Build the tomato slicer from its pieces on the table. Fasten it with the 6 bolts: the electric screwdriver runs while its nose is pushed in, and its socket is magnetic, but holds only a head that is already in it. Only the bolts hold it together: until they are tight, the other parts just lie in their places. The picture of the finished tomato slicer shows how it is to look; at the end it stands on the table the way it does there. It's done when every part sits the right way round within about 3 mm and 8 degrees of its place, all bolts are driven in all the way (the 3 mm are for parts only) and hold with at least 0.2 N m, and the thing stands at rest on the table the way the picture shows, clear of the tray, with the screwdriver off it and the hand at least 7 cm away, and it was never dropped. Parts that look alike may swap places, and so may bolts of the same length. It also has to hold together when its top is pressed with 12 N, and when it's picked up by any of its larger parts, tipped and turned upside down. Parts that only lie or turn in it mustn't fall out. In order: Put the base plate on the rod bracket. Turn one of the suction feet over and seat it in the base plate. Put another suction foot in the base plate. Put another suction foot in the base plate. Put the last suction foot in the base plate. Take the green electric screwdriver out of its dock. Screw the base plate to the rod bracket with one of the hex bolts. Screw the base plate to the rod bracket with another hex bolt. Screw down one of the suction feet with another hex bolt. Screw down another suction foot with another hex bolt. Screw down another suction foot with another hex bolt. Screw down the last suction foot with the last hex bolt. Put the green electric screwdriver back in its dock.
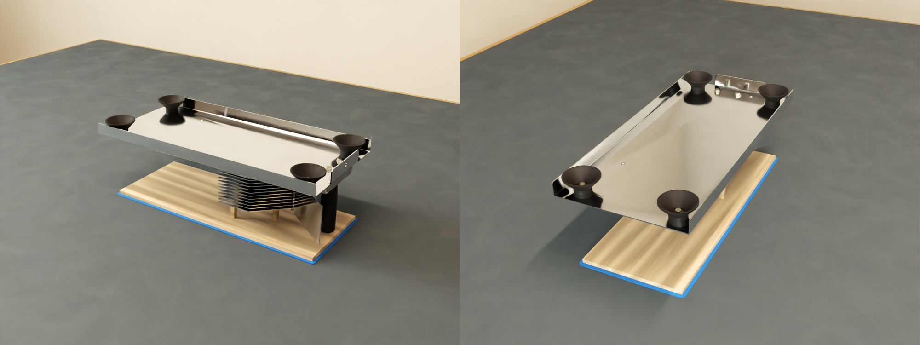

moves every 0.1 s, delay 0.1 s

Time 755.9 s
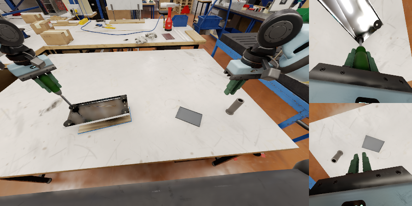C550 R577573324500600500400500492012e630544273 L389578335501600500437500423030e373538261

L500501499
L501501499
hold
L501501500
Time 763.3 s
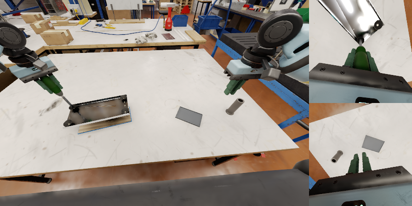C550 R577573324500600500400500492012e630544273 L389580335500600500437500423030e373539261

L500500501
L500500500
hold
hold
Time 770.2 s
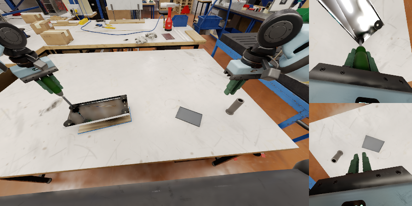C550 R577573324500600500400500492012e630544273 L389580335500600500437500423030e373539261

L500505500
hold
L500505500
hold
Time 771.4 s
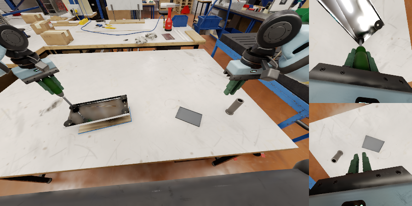C550 R577574324500600500400500492012e629544273 L389581335500600500437500423030e373541261

hold
hold
L500506500
hold
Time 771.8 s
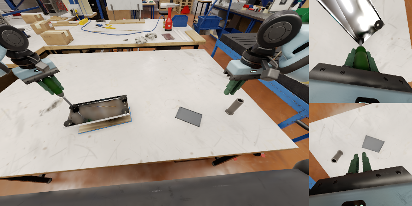C550 R577574324500600500400500492012e629544273 L389582335500600500437500423030e373541261

hold
hold
hold
L500506500
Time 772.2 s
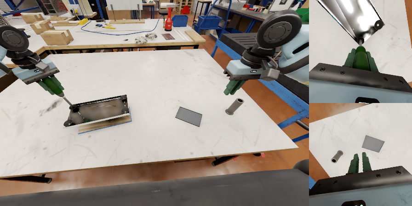C550 R577574324500600500400500492012e629544273 L389582335500600500437500423030e373541261

hold
hold
hold
L500506500
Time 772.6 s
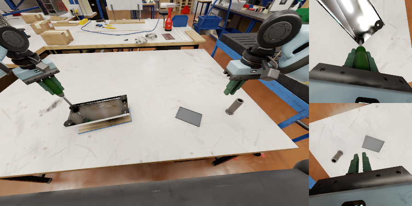C550 R577574324500600500400500492012e629544273 L389582335500600500437500423030e373541261

hold
hold
hold
hold
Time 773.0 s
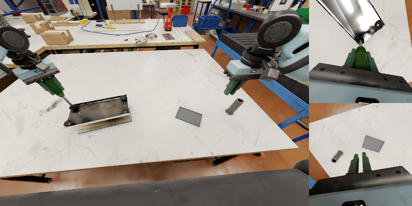C550 R577574324500600500400500492012e629544273 L389582335500600500437500423030e373541261

L500506500
hold
hold
hold
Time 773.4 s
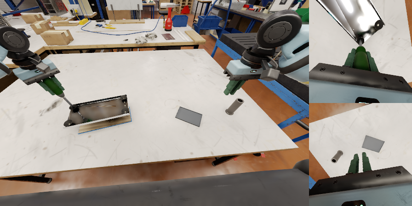C550 R577574324500600500400500492012e629544273 L389582335500600500437500423030e373541261

L500506500
hold
hold
hold
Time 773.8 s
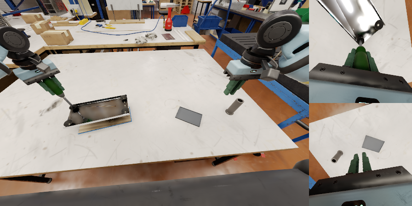C550 R577574324500600500400500492012e629544274 L389582336500600500437500422030e373541261

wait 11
R498501500 L500505500
R494504499 L500503500
R487509499e497497504 L500500499
R478514499 L500494499
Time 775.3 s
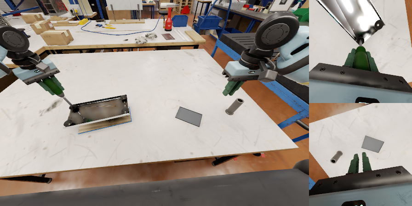C550 R575575324500600500400500492012e629545274 L389582335500600500437500423030e373541261

R470518498 L501486498500499499500
R464522497 L502476496499496499500
R462525496e482508517 L506471492499491500500
R461526496 L510469488500485501500
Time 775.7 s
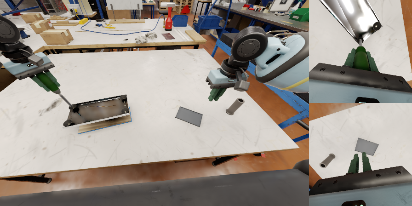C550 R559585322500600500400500492012e622547281 L391573333501600500442500418030e373538261

R462524496 L515472483500480500500
R466523497 L521479478500477500500e494488489
R474517499 L526487474500476500500e492487486
R484512500 L530495470500475499500
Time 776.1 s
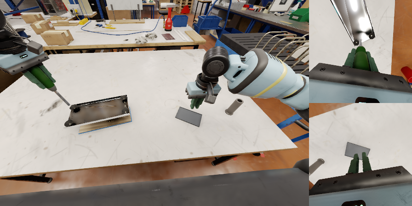C550 R545595322500600500400500492012e615552287 L398565326500600501468501405030e372536259

R491509499 L530503469499476499500
R496501500 L527501473499478500500
L521501479499483500500
L514500486500489499500
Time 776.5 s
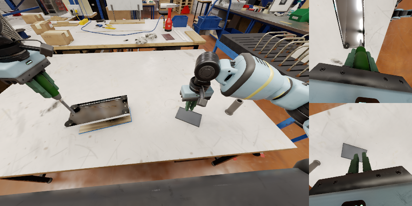C550 R542597322500600500400500492012e611553289 L410565314500600500502500400030e368535254

L507499493500494499500
hold
hold
L500499500500500500500
hold
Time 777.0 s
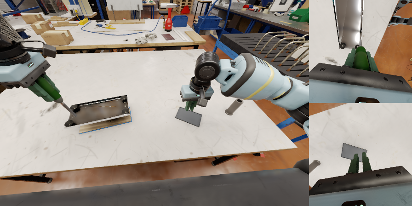C550 R542597322500600500400500492012e611553289 L413565311500600500510500401030e368535253

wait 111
B500499497
B501497490
B503494479
L502499501 B504490468
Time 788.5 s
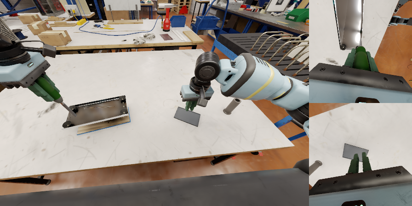C550 R542597322500600500400500492012e611553290 L413565311500600500510500400030e367535252

B505487457
B506484448
B506481441
B507479434
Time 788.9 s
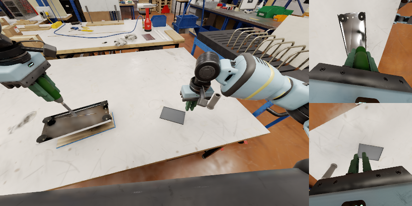C550 R542597322500600500400500492012e609553291 L413565311500600500510500400030e366535249

B507478429
B508477425
B508477424
B508477423
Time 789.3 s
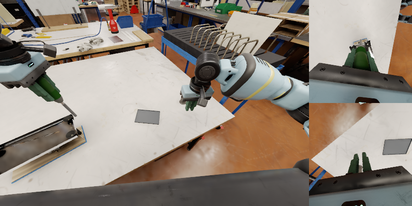C550 R542597322500600500400500492012e608553291 L413565311500600500510500400030e365535248

B508477424
B507478428
B507479433
B506481439
